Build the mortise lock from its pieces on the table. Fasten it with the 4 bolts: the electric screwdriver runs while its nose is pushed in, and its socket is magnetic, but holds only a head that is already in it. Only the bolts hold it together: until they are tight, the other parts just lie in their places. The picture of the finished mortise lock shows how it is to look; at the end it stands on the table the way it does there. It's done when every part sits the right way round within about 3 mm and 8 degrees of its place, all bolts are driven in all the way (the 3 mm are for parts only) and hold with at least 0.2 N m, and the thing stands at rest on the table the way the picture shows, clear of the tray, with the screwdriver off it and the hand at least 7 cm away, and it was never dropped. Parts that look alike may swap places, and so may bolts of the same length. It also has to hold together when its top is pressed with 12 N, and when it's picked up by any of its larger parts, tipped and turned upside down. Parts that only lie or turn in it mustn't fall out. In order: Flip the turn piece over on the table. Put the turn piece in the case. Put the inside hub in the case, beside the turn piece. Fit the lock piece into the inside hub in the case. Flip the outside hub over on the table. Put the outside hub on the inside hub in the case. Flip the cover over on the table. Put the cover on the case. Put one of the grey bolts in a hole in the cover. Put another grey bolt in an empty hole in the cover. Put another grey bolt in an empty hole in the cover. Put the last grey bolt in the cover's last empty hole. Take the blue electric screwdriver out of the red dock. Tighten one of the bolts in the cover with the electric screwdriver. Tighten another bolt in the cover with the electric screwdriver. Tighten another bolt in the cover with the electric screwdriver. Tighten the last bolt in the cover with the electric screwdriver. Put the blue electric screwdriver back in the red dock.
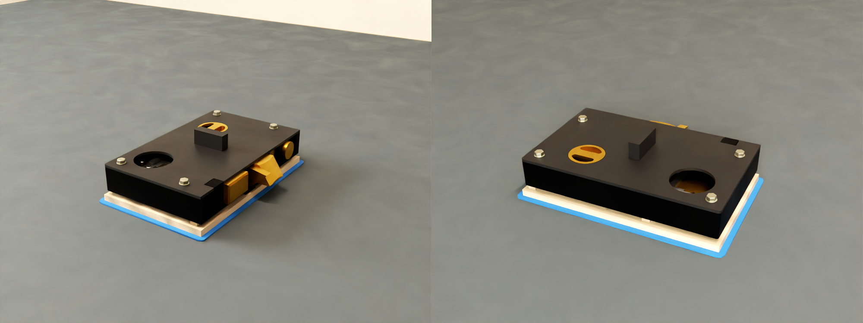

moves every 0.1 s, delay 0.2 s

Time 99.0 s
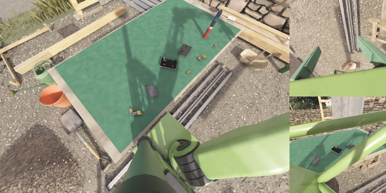C568 R759610339500600501430499571104e664509281

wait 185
B497500506
B490500518
B482500532
B474500545
B468501556
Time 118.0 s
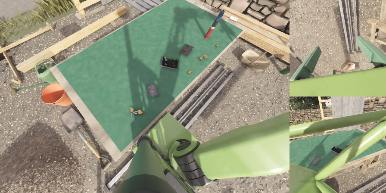C568 R759610339499600501430499571104e662509282

B464503564
B461506569
B460508571
B461509570
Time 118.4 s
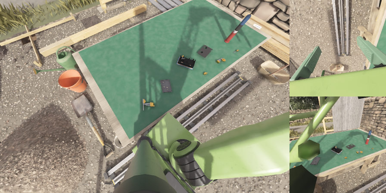C568 R759610339499600501430499571104e660509283

B464511566
B469511559
B475510549
B482509537
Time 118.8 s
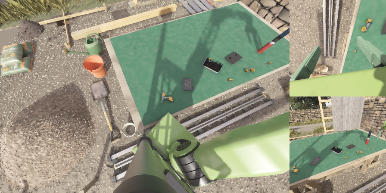C568 R759610339500600501430499571104e664509281

B489506523
B495503509
hold
hold
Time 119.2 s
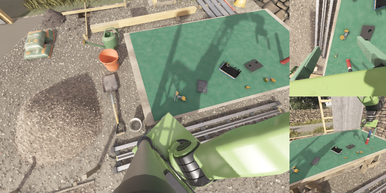C568 R759610339500600501430499571104e664509281

hold
hold
hold
hold
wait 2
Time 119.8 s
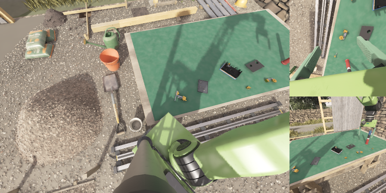C568 R759610339500600501430499571104e664509281

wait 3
R500500500500500500495
R500500499496496497500
R501501499491491493492
R499505499486485489500
R498510498481480487495
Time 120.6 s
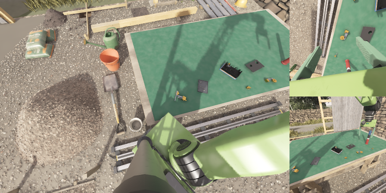C568 R759610338505600495425507566091e662508283

R497514499478477487500
R498518500477475488494
R498521501477473489500
R497522503477473490494
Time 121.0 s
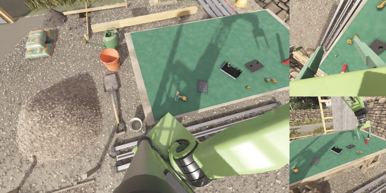C568 R757618337532589469412541525081e656508292

R497524504478472492500
R497526506479471494495
R497528506480471495500
R496531508480470497494
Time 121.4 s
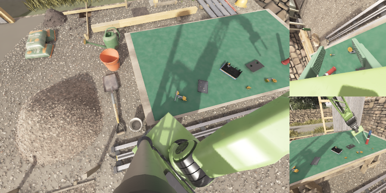C568 R755630339557572462418550472071e652510300

R496532508481470498500
R496532510482469499494
R496533511483469500500
R497535510484469501500
